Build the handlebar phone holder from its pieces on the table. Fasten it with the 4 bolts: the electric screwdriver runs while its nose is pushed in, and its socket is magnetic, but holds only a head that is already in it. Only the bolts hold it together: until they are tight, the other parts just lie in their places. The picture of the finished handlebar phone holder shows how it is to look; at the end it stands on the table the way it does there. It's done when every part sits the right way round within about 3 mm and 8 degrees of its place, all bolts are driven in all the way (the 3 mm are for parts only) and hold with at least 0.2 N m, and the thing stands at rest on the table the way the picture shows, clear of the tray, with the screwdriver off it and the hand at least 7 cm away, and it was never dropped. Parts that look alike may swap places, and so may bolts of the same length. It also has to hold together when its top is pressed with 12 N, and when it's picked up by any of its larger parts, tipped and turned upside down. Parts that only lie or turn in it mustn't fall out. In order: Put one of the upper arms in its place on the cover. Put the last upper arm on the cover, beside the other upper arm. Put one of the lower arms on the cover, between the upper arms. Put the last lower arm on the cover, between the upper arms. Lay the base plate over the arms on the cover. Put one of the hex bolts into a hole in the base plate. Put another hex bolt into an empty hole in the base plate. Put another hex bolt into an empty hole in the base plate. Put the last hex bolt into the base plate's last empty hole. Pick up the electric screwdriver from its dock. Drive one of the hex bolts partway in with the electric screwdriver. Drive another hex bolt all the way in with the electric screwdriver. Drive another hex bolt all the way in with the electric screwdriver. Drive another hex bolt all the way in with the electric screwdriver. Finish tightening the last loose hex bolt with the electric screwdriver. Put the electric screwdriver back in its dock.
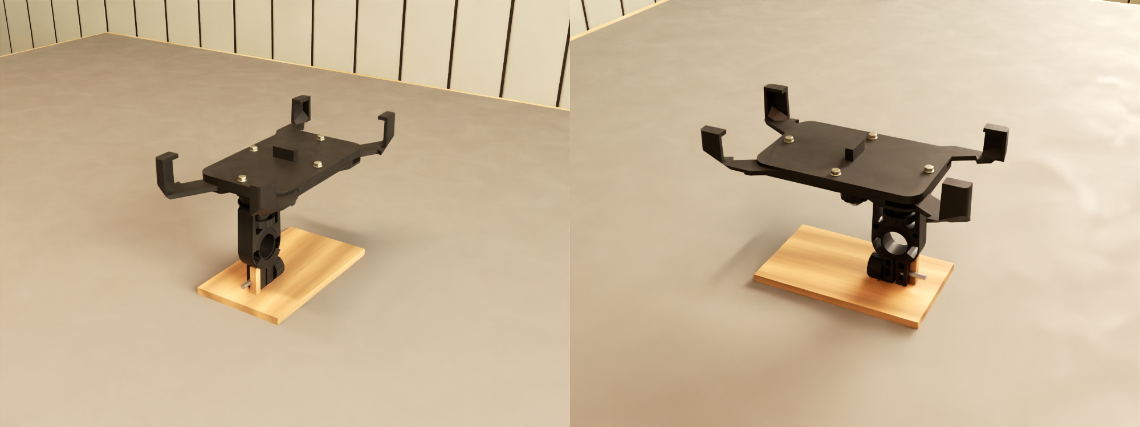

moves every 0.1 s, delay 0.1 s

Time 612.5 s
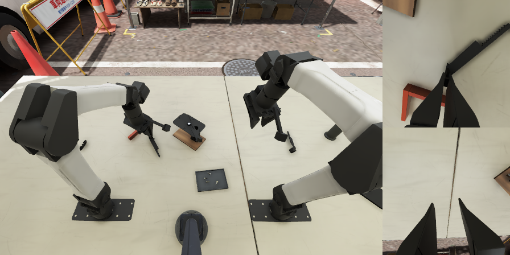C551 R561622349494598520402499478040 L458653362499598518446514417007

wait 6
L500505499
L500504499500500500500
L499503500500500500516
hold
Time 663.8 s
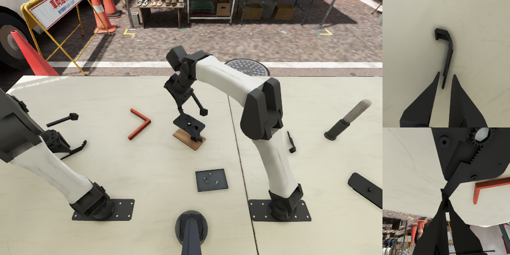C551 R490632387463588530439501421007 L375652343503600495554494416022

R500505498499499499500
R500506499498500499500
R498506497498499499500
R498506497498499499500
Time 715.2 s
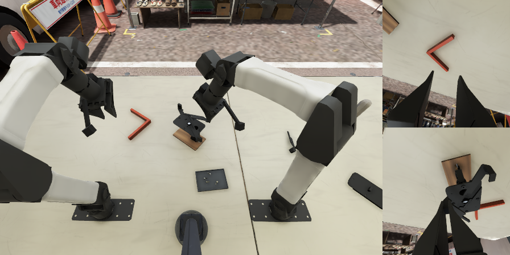C551 R521625360474594521433499425008 L430612352509592538400510501041

R510510498499498499500 L487525487491505509500
R505507500 L493515493494503505500
R502505501
R500502501
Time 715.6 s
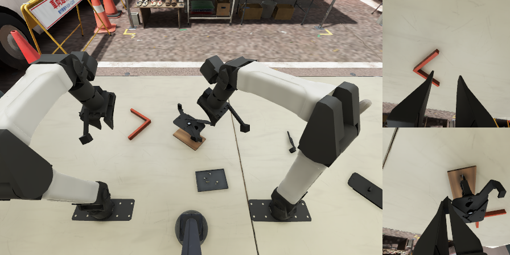C551 R525629360476595519436499424008 L426620348501596527400500505041

L500502499
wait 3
R500500500
hold
hold
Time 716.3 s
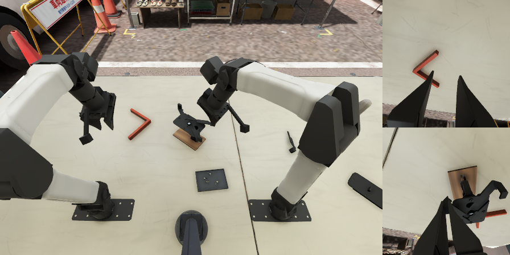C551 R525630360476595519435499424008 L426621348501596527400500505041

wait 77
R499501501500500501500
R499504501499501500500
R499506502498501500500
R499508502
R498507500
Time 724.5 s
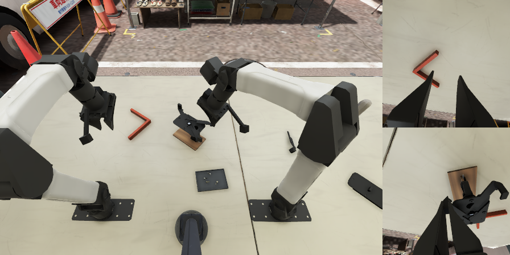C551 R525631360476595518435498424008 L426621348501596527400500505041

R498504497
R498502495499500501500
R498499494
R498499494499499500500
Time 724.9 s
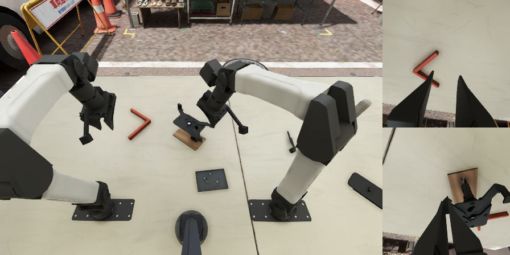C551 R524632359476596517435497424008 L426621348501596527400500505041

R498499494
R498499494498499500500
R498499494
hold
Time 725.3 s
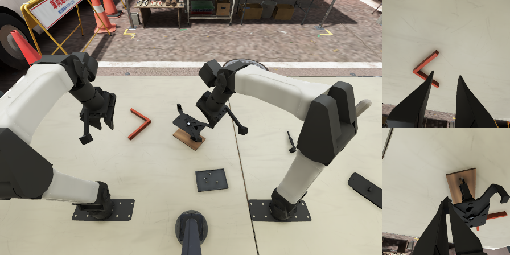C551 R523632359476596517435497424008 L426621348501596527400500505041

R500501495498499499500
R502502496
R503502497498500499500
R503503498499500499500
R503503500
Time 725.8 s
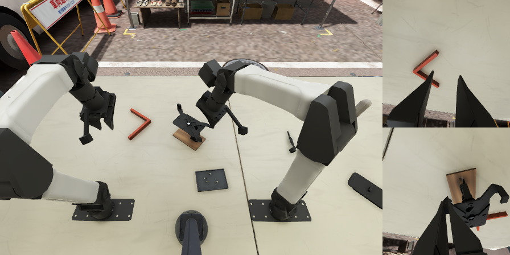C551 R524632359477596518435498424008 L426621348501596527400500505041

R503503500499500500500
R503503497498500499500
R503504495
R504504494497499499500
R504504493496499499500
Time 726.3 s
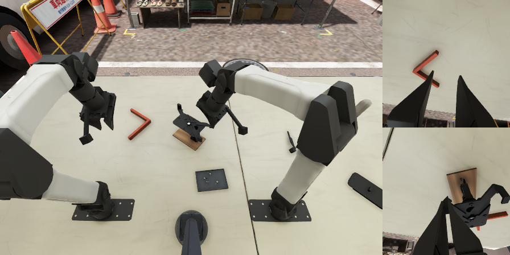C551 R524632359476595518435498424008 L426621348501596527400500505041

R503504492496499498500
hold
hold
hold
R504504493
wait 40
R503505494
R503504496
R503504497
R502504498497499498500
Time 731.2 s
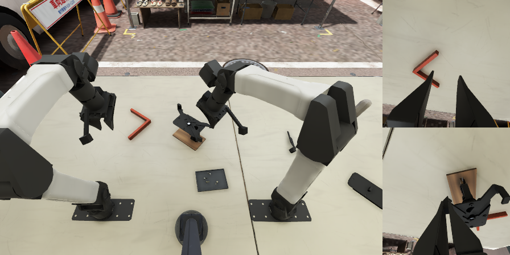C551 R524633359476596517435497424008 L426621348501596527400500505041

R502504499
R503504499498499499500
hold
R503504500
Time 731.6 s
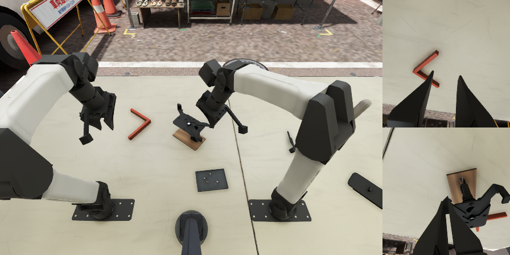C551 R524633360476596516436497423008 L426621348501596527400500505041

R503504500499500498500
R503504500
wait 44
R502504500499500499500
R501502500
R500501500500500500516
hold
hold
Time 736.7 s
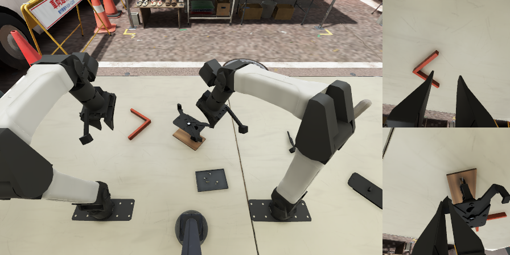C551 R524632360476596516436497423021 L426621348501596527400500505041

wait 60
R500500500
hold
hold
hold
hold
hold
hold
hold
hold
hold
hold
hold
hold
hold
hold
hold
hold
hold
hold
hold
hold
hold
hold
hold
hold
hold
hold
hold
hold
hold
hold
hold
hold
hold
hold
hold
hold
hold
hold
hold
hold
hold
hold
hold
hold
hold
hold
hold
hold
hold
hold
hold
hold
R500499500
R499496500
R500491501
R503485503499502500500
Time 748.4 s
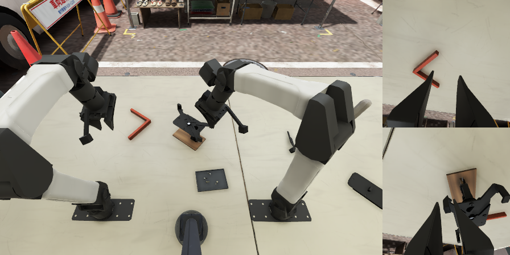C551 R524631360476596516436497423024 L426621348501596527400500505041

R508481505498504500500
R520480511496508500500
R533483517493512501500
R543488520491516501500
